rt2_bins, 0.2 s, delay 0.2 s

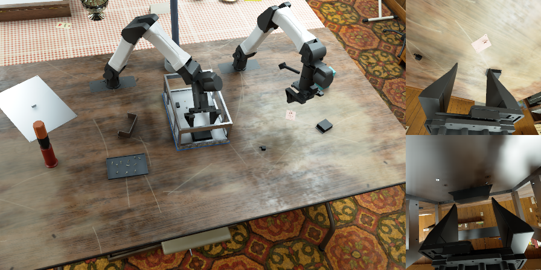R 430 -3 807, 73 -2 -68, 3 100 0, 75. L 415 395 886, 14 4 -99, -24 97 0, 64. Camera 1401 -410 2071, -58 25 -78, 29 95 9

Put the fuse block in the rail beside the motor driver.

0 121 122 150 128 131 138 0 143 156 112 132 119 135 37
